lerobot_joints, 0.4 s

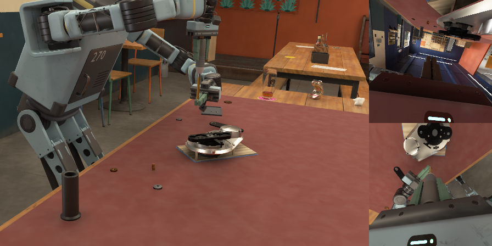R joints 126 15 -83 85 101 -101 103, 501 -31 320, 0 1 -100, -51 -86 -1, 31. L joints 76 33 -70 90 138 -39 96, 502 -18 151, 0 -99 -17, 100 0 0, 2. Torso joints 423. Base. Camera 906 -1508 532, -28 92 -29, 95 31 6
{"right_j1.pos": 126.2, "right_j2.pos": 15.0, "right_j3.pos": -82.7, "right_j4.pos": 85.4, "right_j5.pos": 100.5, "right_j6.pos": -100.6, "right_j7.pos": 102.6, "right_grip.pos": 28, "left_j1.pos": 76.1, "left_j2.pos": 33.5, "left_j3.pos": -70.3, "left_j4.pos": 90.1, "left_j5.pos": 137.7, "left_j6.pos": -38.6, "left_j7.pos": 96.0, "left_grip.pos": 2, "t1.pos": 422.9, "forward.pos": 0.0, "left.pos": 0.0, "turn_left.pos": 0.0}

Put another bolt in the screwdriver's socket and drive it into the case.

{"right_j1.pos": 126.2, "right_j2.pos": 15.0, "right_j3.pos": -82.6, "right_j4.pos": 85.3, "right_j5.pos": 100.5, "right_j6.pos": -100.7, "right_j7.pos": 102.6, "right_grip.pos": 0, "left_j1.pos": 77.1, "left_j2.pos": 33.7, "left_j3.pos": -70.4, "left_j4.pos": 90.8, "left_j5.pos": 137.4, "left_j6.pos": -38.3, "left_j7.pos": 97.5, "left_grip.pos": 0, "t1.pos": 422.9, "forward.pos": 0.0, "left.pos": -0.1, "turn_left.pos": 0.0}
